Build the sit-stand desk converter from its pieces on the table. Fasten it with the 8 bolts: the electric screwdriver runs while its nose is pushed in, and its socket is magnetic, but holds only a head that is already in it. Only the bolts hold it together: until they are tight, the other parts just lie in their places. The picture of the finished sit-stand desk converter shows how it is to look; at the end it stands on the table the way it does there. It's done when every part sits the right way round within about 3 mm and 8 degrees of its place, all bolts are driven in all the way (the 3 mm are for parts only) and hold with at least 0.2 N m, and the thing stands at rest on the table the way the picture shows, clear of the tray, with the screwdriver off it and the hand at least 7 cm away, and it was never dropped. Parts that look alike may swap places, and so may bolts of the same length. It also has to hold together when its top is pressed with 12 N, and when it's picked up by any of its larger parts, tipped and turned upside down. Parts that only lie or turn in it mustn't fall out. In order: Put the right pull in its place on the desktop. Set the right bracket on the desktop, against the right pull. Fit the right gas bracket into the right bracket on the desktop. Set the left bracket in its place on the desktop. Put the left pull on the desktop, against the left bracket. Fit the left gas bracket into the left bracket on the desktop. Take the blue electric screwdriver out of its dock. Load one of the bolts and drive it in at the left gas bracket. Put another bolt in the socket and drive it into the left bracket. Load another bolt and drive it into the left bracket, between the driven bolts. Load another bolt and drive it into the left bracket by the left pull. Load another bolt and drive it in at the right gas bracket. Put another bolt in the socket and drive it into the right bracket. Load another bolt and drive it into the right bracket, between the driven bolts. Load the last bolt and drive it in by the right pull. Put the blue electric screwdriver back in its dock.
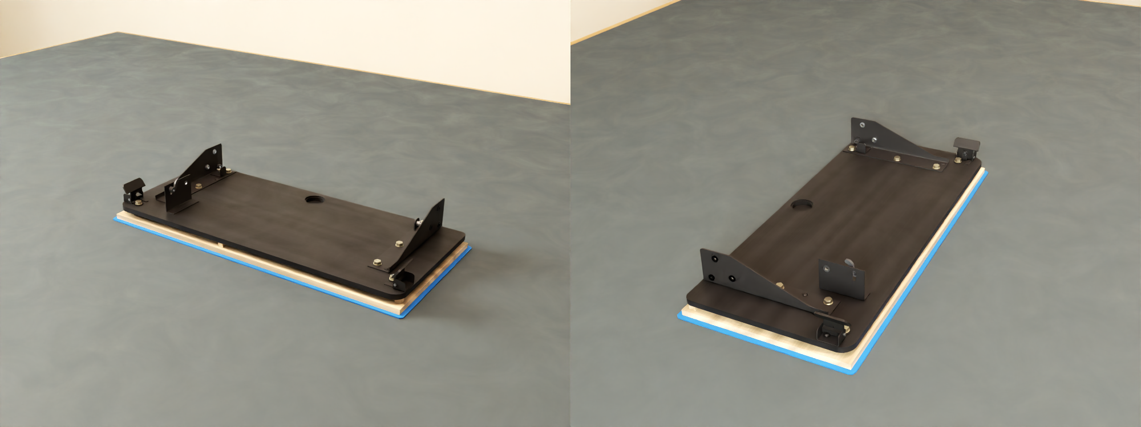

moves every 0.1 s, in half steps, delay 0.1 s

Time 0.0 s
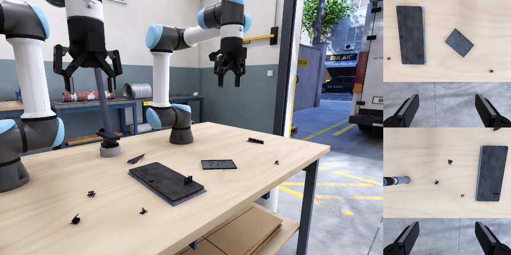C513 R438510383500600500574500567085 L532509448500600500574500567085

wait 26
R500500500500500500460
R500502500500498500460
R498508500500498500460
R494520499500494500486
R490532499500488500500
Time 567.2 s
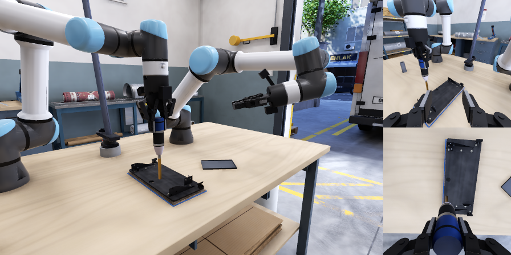C513 R469539421501600502572499570035 L536524438404524514514500599050

R433490575
R435490575
R432492579
R435498571
R440504565
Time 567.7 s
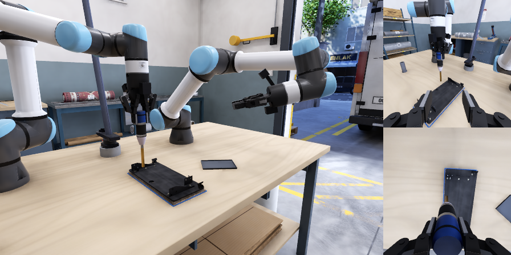C513 R451537442501600501572499570035 L536524438404524514514500599050

R456510551
R471516537
R483522522
R493522509
R498520504
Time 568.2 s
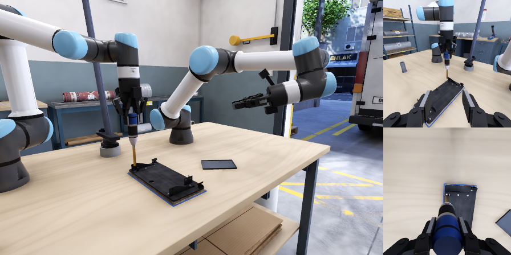C513 R442542452500600502572499570035 L536524438404524514514500599050

R500516502
R500514502
R500510500
R500504500
hold
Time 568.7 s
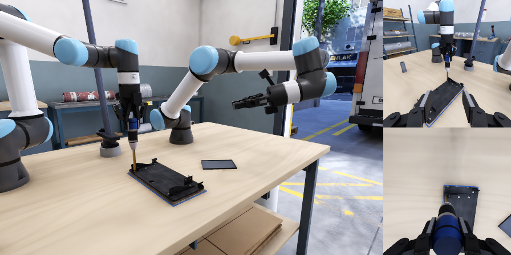C513 R441546453500600502572499570035 L536524438404524514514500599050

R500500500
hold
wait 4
R500502500
R500506500
R500508500
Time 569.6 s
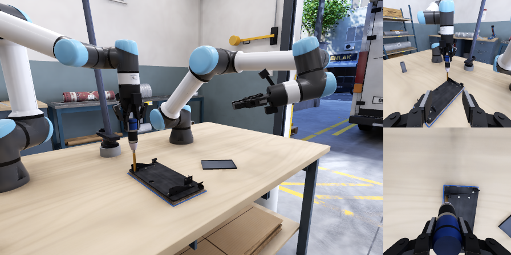C513 R442547453500600502572499570035 L536524438404524514514500599050

R500508500
hold
hold
R500506500
hold
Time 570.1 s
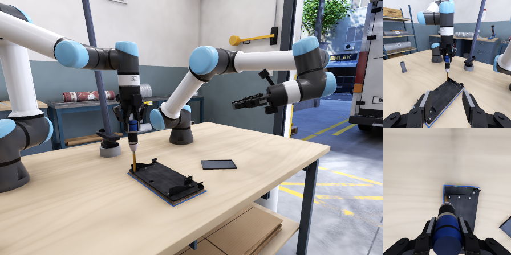C513 R442548452500600502572499570035 L536524438404524514514500599050

R500504500
R500506500
hold
hold
hold
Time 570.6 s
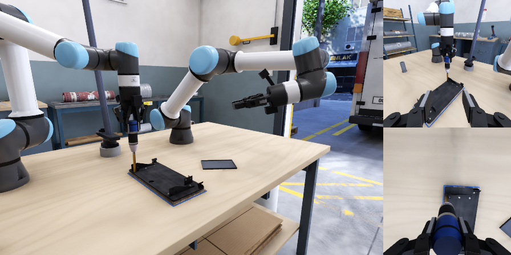C513 R442548452500600502571499570035 L536524438404524514514500599050

hold
hold
R500506500
hold
hold
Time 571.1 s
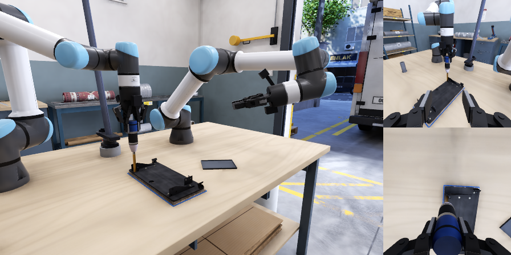C513 R442548452500600502572499570035 L536524438404524514514500599050

R500504500
R500500500
R500492500
R500484498
R497472494
